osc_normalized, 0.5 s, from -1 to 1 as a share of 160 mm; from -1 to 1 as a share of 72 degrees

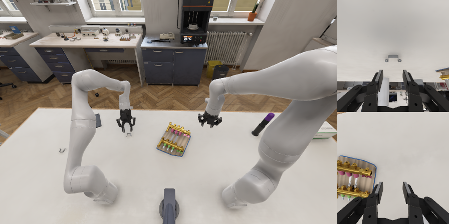R 413 -226 186, 10 -3 -99, -21 -98 1, 44. L 454 313 57, -68 -10 -73, 15 -99 0, 44. Camera -81 2 826, 68 2 -73, 3 -100 0

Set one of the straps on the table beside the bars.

[-0.175, -0.555, -0.005, 0.059, -0.064, -0.545, -0.04, 0.000, 0.000, 0.000, 0.000, 0.000, 0.000, -0.03]
